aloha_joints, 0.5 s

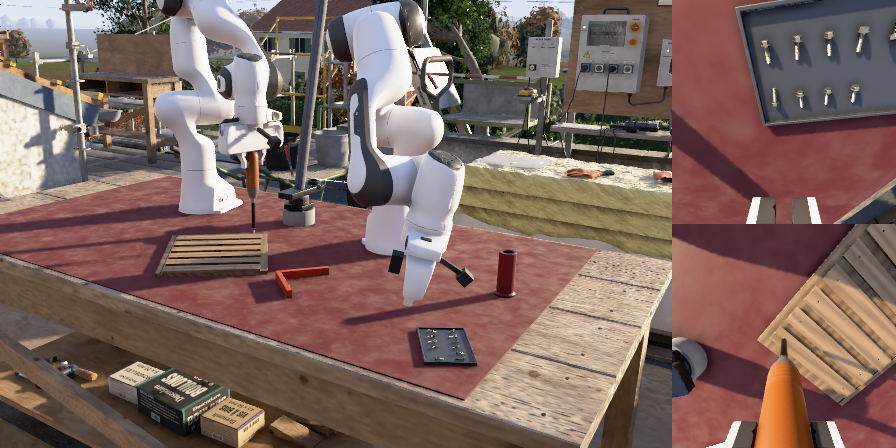R joints 60 -14 5 151 2 43 -16, 233 15 988, 0 0 -100, 98 -18 0, 35. L joints -4 29 -29 124 41 40 50, 523 649 840, 8 -18 -98, 91 42 -1, 10. Camera 1625 1195 1341, -80 -52 -28, -55 84 1
[-0.067, 0.506, -0.515, 2.158, 0.723, 0.703, 0.878, 0.13, 1.046, -0.248, 0.095, 2.642, 0.033, 0.743, -0.277, 0.43]

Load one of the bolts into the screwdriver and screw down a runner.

[-0.142, 0.742, -0.572, 1.884, 0.647, 0.715, 0.982, 0.13, 1.046, -0.250, 0.095, 2.641, 0.034, 0.747, -0.278, 0.31]
